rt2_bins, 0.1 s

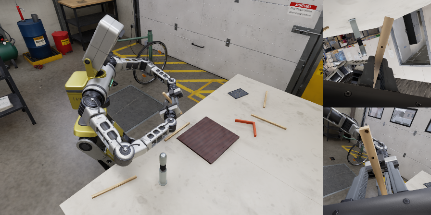R 448 -22 270, 0 100 0, 86 0 50, 36. L 492 16 196, 12 -97 -21, 86 -1 50, 11. Base. Camera 414 -993 1011, -1 77 -63, 100 1 0

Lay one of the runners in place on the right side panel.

0 128 125 128 128 128 128 171 128 132 129 128 128 128 255 128 128 128
